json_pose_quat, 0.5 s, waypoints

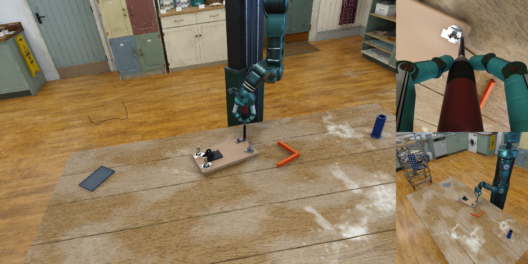R 131 -284 158, -4 0 -100, 43 90 -2, 24, tips 0 -21 152, 17 10 151, -18 10 152. Base. Camera 897 -1123 870, -67 48 -56, 64 76 -11
{"arm": {"position": [0.131, -0.284, 0.158], "rotation": [0.019, -0.221, -0.975, 0.006], "gripper": 0.024, "thumb": [0.000, -0.021, 0.152], "index": [0.017, 0.010, 0.151], "middle": [-0.018, 0.010, 0.152]}, "base": [0.000, 0.000, 0.000]}

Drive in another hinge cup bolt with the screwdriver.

{"arm": {"position": [0.131, -0.284, 0.163], "rotation": [0.020, -0.221, -0.975, 0.006], "gripper": 0.009, "thumb": [0.000, 0.001, 0.140], "index": [-0.008, -0.007, 0.134], "middle": [0.009, -0.006, 0.134]}}
